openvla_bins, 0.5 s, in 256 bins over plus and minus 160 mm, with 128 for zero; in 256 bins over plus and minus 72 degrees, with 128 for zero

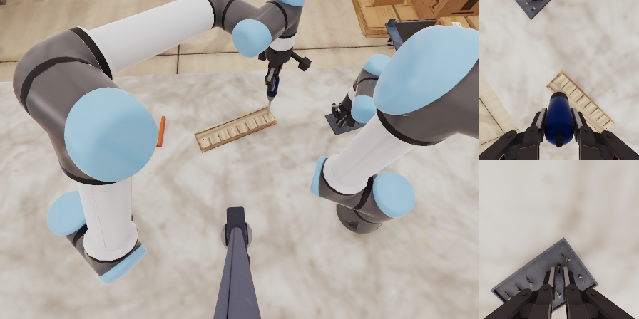R 400 -152 957, 0 41 91, -95 -28 13, 10. L 110 -259 799, 0 41 91, -37 85 -38, 36. Camera 841, 0 -41 -91

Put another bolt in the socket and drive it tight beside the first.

128 129 131 128 128 128 30 128 128 128 128 128 128 79
